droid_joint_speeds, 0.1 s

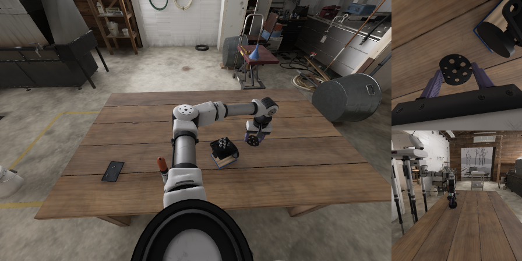R joints -8 86 95 86 94 83 -69, 702 -338 880, 0 -3 -100, 17 98 -3, 63. Torso joints 690. Base. Camera 248 -4 1480, 67 -3 -75, -5 -100 0

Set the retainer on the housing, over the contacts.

[-0.44, 0.21, -0.23, 0.46, -0.26, 0.17, 0.78, 0.52, 0.000, 0.000, 0.000, 0.00]
